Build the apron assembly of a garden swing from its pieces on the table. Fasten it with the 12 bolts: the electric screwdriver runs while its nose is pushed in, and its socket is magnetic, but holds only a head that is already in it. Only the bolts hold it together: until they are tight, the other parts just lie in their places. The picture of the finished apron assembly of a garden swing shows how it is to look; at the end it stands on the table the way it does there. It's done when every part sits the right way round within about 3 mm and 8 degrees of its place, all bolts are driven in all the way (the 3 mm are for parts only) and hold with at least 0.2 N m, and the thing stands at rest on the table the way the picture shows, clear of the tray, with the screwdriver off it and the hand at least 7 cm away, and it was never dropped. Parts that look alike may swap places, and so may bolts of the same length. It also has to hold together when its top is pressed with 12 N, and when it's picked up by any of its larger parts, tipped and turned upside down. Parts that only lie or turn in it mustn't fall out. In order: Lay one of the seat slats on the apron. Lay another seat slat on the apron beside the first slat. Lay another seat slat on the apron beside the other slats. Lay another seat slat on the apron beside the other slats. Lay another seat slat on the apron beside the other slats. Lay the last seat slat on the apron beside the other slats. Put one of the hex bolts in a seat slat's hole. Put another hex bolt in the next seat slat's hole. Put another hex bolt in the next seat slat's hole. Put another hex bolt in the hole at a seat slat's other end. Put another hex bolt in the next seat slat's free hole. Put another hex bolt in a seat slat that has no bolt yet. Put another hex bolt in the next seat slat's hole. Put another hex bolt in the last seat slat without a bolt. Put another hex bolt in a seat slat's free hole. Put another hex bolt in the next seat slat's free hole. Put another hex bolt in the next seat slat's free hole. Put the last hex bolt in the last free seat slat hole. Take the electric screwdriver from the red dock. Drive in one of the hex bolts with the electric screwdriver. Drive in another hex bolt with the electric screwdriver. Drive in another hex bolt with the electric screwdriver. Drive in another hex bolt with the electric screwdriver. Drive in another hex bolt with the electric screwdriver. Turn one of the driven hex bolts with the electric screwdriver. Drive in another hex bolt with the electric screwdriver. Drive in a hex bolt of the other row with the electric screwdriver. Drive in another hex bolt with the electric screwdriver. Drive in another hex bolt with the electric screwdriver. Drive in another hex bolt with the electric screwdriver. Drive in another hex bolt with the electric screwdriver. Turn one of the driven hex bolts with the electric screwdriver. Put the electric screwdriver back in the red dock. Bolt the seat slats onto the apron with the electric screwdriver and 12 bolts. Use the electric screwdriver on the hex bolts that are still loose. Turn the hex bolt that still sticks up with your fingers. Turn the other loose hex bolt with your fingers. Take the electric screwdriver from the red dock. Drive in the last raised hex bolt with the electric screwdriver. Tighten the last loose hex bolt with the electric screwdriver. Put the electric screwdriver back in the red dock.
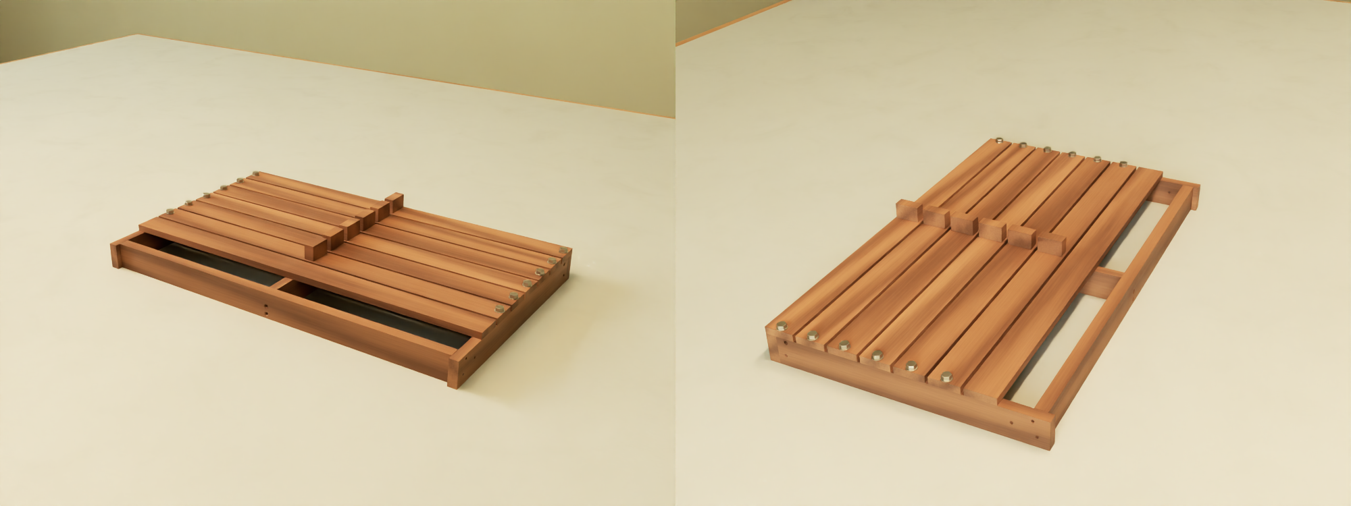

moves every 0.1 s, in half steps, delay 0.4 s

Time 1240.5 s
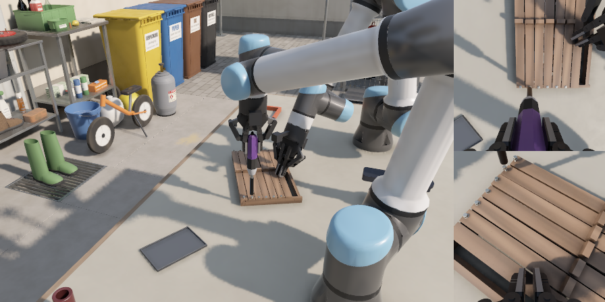C528 R542662519465590473438500578009 L516624488500600500600500509028

hold
hold
L500500500
L500502500
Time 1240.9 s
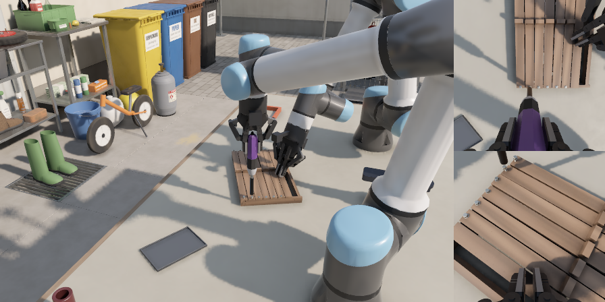C528 R542662519465590473438500578009 L516624488500600500600500509028

L500506500
L500506500
L500504500
hold
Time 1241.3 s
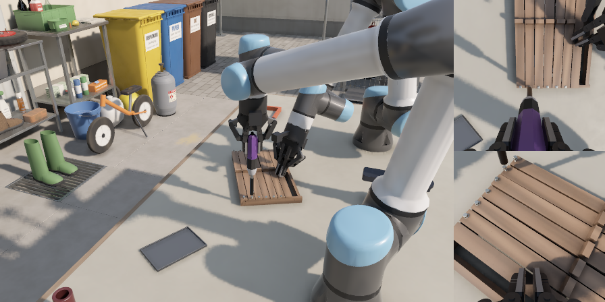C528 R542662519465590473438500578009 L516625488500600500600500509028

L500498500
hold
L500500500
hold
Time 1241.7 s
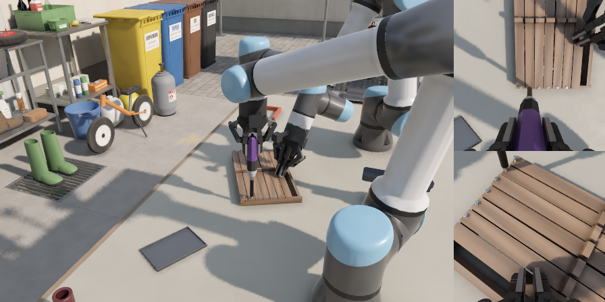C528 R542662519465590473438500578009 L516626488500600500600500509028

L500500500
L500500500
hold
hold
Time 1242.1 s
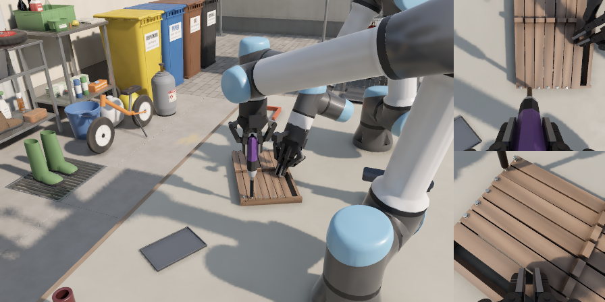C528 R542662519465590473438500578009 L516626488500600500600500509028

hold
hold
hold
hold
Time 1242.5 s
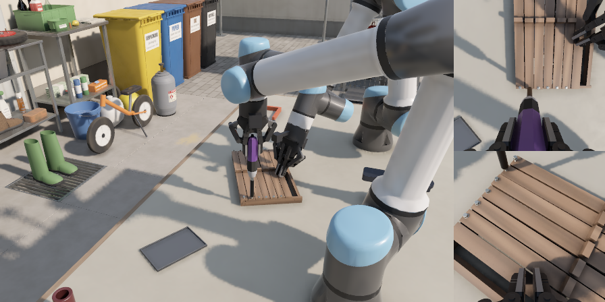C528 R542662519465590473438500578009 L516626488500600500600500509028

hold
hold
hold
hold
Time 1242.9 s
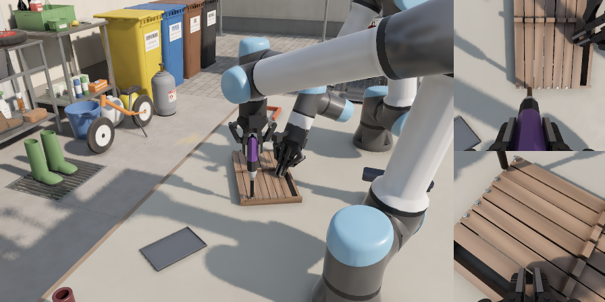C528 R542662519465590473438500578009 L516626488500600500600500509028

hold
hold
hold
hold
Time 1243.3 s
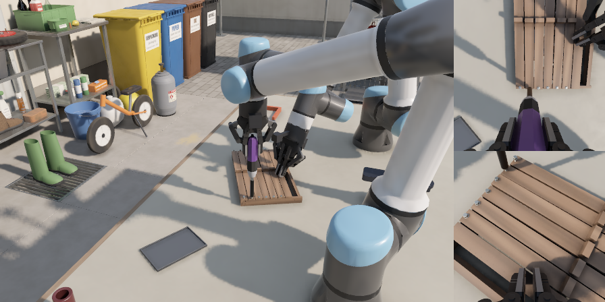C528 R542662519465590473438500578009 L516626488500600500600500509028

hold
hold
hold
hold
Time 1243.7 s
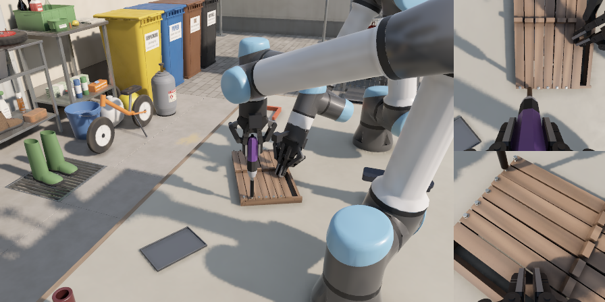C528 R542662519465590473438500578009 L516626488500600500600500509028

hold
hold
hold
hold
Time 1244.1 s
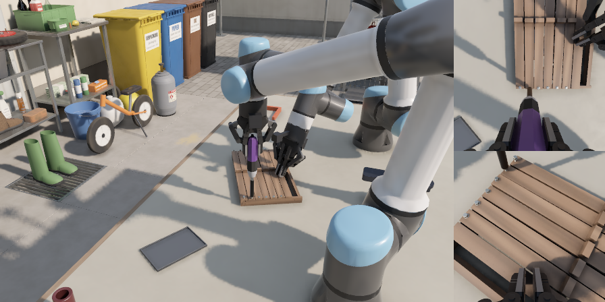C528 R542662519465590473438500578009 L516626488500600500600500509028

hold
hold
hold
hold
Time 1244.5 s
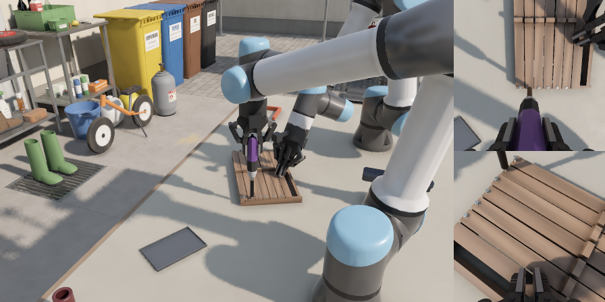C528 R542662519465590473438500578009 L516626488500600500600500509028

hold
hold
hold
L498500501
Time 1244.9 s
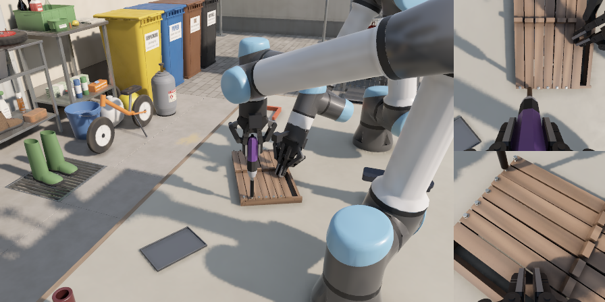C528 R542662519465590473438500578009 L516626488500600500600500509028

L497500504
L496502505
L497502504
L499502503
